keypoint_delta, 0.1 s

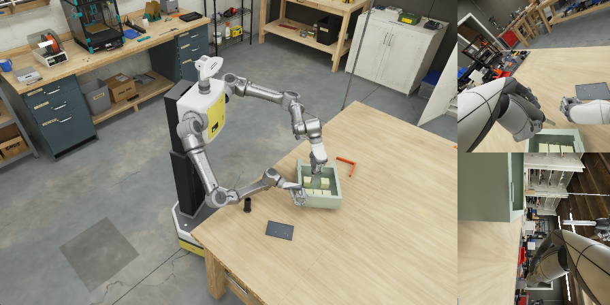R 384 1407 1105, 32 49 -81, 94 -30 19, 0, tips 19 45 122, 20 56 123, 7 48 69, -11 46 61. L 435 1221 1195, 1 100 9, -34 -8 94, 21, tips 16 -31 133, 27 -68 134, 7 -69 134, -11 -46 61. Base. Camera 1554, -1 68 74, 100 1 0

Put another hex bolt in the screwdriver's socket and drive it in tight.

R488513526531469496529474504t500504499i501496497m500500500r500500500 L483484478510501484495498510t494466486i496515494m499516492r500501500 B500500500
